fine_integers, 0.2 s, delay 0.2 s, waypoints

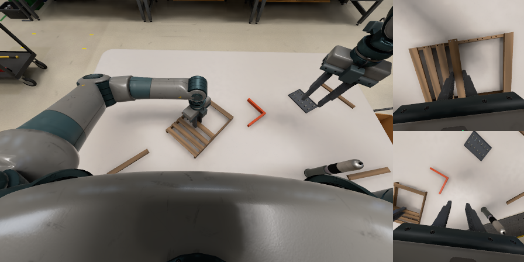R 438 -406 291, 0 0 -100, -51 -86 0, 44. L 463 5 47, 0 0 -100, 75 -67 0, 24. Base. Camera 116 -1 704, 42 1 -91, 2 -100 0
43795,-40622,29137,-30289,8273,46,4374,46339,515,4749,28669,12823,47,2431,0,0,0

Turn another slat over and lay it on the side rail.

43840,-40566,29117,-30262,8220,88,4374,46036,339,4239,28627,12813,57,2234,4,-38,-1
